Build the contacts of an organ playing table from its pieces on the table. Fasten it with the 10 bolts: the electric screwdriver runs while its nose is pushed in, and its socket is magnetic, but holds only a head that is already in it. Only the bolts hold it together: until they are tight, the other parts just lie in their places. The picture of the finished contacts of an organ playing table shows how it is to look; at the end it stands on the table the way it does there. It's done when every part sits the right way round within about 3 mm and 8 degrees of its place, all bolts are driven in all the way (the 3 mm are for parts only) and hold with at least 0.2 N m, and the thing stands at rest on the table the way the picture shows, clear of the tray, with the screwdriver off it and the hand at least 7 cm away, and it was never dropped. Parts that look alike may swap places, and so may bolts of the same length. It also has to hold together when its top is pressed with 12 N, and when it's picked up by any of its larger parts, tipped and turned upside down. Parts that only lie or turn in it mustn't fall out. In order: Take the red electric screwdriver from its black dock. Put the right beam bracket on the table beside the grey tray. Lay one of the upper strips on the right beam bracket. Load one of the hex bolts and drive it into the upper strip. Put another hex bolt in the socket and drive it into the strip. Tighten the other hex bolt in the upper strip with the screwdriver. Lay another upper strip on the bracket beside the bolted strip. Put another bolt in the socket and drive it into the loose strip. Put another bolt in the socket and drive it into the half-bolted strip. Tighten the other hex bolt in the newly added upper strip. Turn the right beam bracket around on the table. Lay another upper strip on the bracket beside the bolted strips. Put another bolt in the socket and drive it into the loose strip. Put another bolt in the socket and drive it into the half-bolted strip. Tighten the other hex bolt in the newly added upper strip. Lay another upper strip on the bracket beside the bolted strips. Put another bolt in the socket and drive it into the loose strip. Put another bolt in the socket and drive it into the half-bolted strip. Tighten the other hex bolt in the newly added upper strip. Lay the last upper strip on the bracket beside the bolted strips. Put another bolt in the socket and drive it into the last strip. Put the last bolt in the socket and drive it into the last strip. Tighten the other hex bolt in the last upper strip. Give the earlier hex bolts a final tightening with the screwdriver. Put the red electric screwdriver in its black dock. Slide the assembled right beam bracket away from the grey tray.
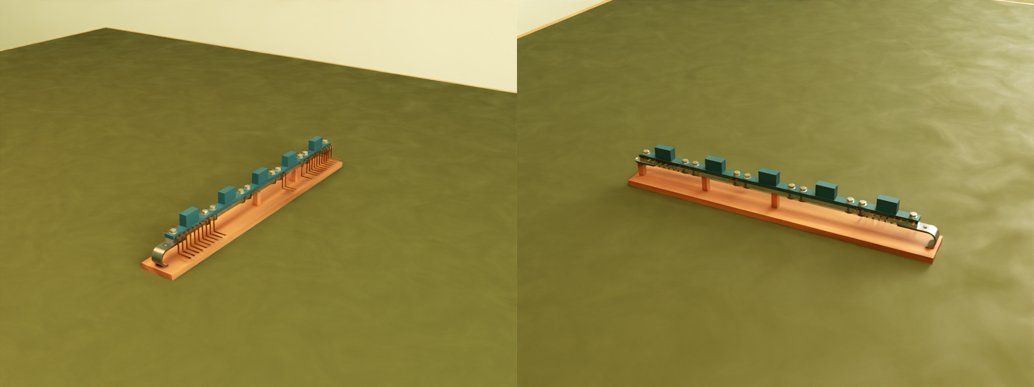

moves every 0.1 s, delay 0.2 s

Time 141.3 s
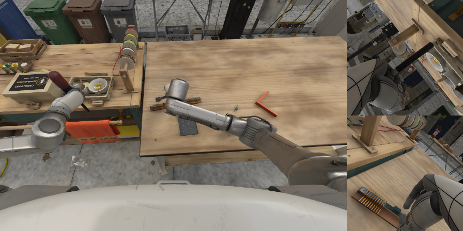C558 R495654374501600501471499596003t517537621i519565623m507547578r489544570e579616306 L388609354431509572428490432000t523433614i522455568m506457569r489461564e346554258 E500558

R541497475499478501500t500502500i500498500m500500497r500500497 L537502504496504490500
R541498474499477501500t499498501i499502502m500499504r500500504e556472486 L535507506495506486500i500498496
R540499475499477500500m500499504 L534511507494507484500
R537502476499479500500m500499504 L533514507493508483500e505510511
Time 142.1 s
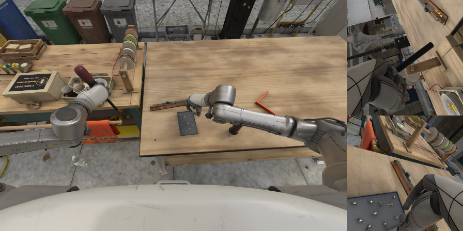C557 R528655357500600503420499560001t518538622i519564624m507546578r489544571e624599297 L420615361449538577418508443000t523433614i522455569m506457569r489461564e351569270 E500558

Rm500501501 L528520508491508484500e507512511
L529520507491508484500
L529520507490508485500m500492496
L527521507490508486500
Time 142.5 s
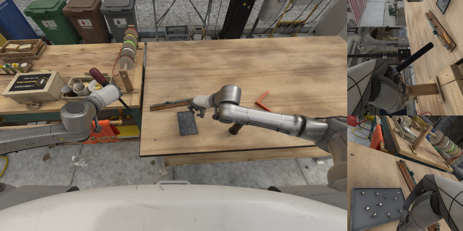C557 R530656355500600502416499554001t518538622i519564624m507547579r489544571e627595296 L434625365469558576416520450000t523433614i522455569m506457569r489461564e354575274 E500558

L527522506489508486500
L527522505489508486500
L527522505489508486500
L527523505488508486500
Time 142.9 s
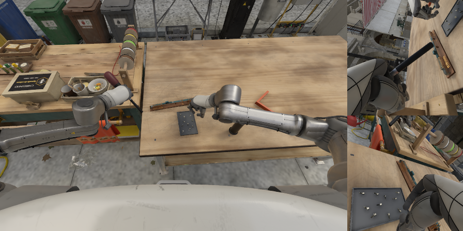C557 R530656355500600501416499554002t518538622i519564624m507547580r489544571e627595296 L447635368491573568416531456000t523433614i522455568m506457569r489461564e358583278 E500558

L525522504488507487500
L523522503488507487500
L518518501489506489500
L512513500492505493500
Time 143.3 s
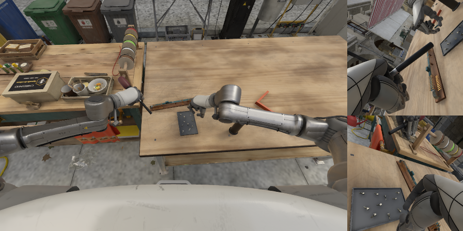C557 R530656355500600501416499554002t518538622i519564624m507547580r489544571e627595296 L460646370514583554418541459000t523433614i522455568m506457569r489461564e364591283 E500558

L505507500496503496500
hold
hold
L500498498500500501500
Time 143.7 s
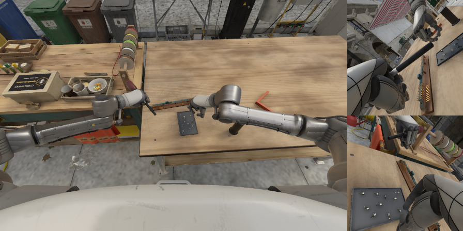C557 R530656355500600501416499554002t518538622i519564624m507547580r489544571e627595296 L466652370528586543421546460000t523433614i522455568m506457569r489461564e368594286 E500558

hold
hold
hold
hold
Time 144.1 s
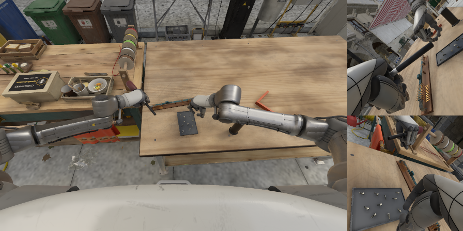C557 R530656355500600501416499554002t518538622i519564624m507547580r489544571e627595296 L466652370528586542421546460000t523433614i522455568m506457569r489461564e368594286 E500558

hold
hold
Li499498495
hold
hold
hold
hold
hold
hold
hold
Li500498496
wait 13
Lm501492495
hold
hold
Lm500492496
hold
hold
hold
Lm499492496
hold
hold
hold
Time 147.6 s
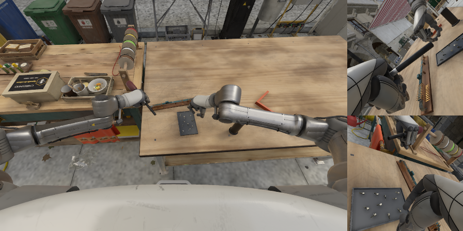C557 R530656355500600501416499554002t518538622i519564624m507547580r489544571e627595296 L466652370528586542421546460000t523433614i522455568m506457569r489461564e368594286 E500558

R500500499500499500500
R498500498500494500500
R495500496500487500500
R490502494500478500500
R487504492500470500500 Li500499496
R485505492500467500500
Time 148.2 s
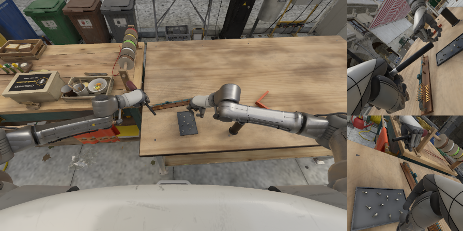C557 R529656355500600501411499546002t518538622i519564624m507547580r489544571e627593299 L466652370528586542421546460000t523433614i522455568m506457569r489461564e368594286 E500558

R486505493500469501500
R490504494499476501500
R493503495499484500500
R497501497500492500500
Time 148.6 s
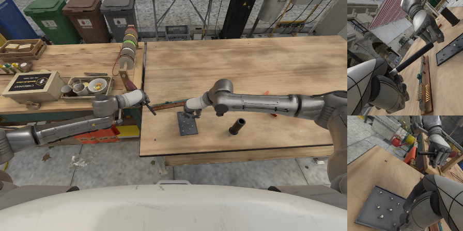C557 R523659352499600502400499502002t518538622i519564624m507547580r489544571e622582312 L466652370528586542421546460000t523433614i522455568m506457569r489461564e368594286 E500558

hold
L501498499
hold
hold
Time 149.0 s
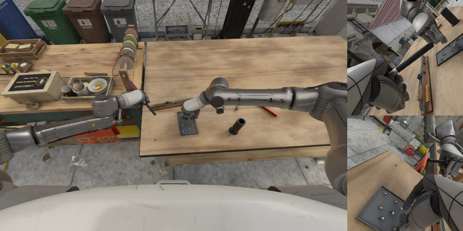C557 R521660350499600502401499487002t518538622i519564624m507547580r489544571e619579315 L466652370528586542421546460000t523433614i522455568m506457569r489461564e368594286 E500558

hold
hold
hold
hold
Lm501492496
hold
hold
Li500498496
hold
Lm499492496
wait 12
Lm500491497
hold
hold
Li499499496
Lm500492496r499493494
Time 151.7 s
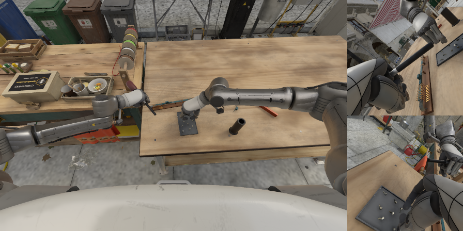C557 R521660351499600502401499487002t518538622i519564624m507547580r489544571e619579316 L466652370528586542421546460000t523433614i522455568m506457570r489461564e368594286 E500558

hold
hold
hold
Lr499493493
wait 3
Lm500492495
hold
R500501498
R499504496
R499508494 Li500498496
R499510492
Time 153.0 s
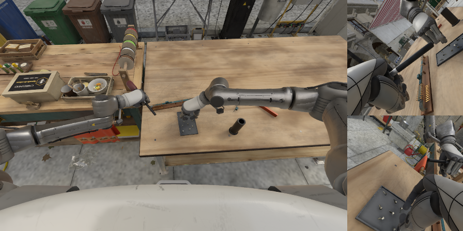C557 R521660350499600502401499487002t518538622i519564624m507547580r489544571e619580315 L466652370528586542421546460000t523433614i522455568m506457569r489460564e368594286 E500558

R499511492500500499500 Lr500493492
R499510492
R499508495
R500507497 Lm500492496
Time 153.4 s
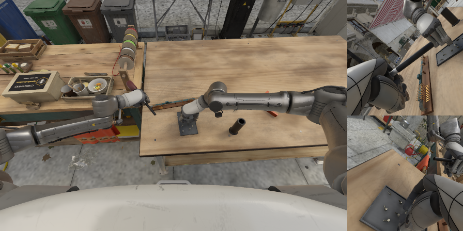C557 R520664348499600501401499487002t518538622i519564624m507547580r489544571e618583314 L466652370528586542421546460000t523433614i522455568m506457569r489460564e368594286 E500558

R501506498
R500504498
R500502498
R500501499
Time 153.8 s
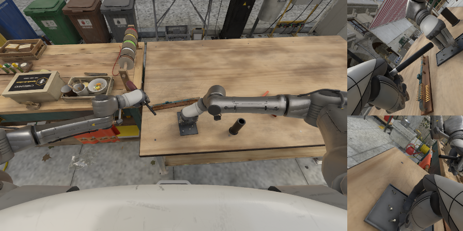C557 R520668347500600501401500487002t518538622i519564624m507547580r489544571e617585314 L466652370528586542421546460000t523433614i522455568m506457569r490461564e368594286 E500558

R501501499
hold
hold
Ri500501501 Lr499492493
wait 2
Rt500503500i500498500
Rt501504500i500496500 Li500499497r499492494
Rt501504500
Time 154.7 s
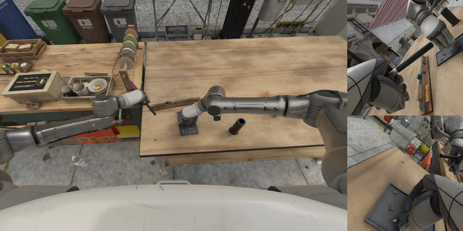C557 R520669347499600501401500487001t518538622i519563623m507547580r489544571e617585314 L466652370528586542421546460000t523433614i522455568m506457569r490461564e368594286 E500558

Rt500504500i500496501
Rt500504500i500496501
Rt500504501
Rt500501500i500499500
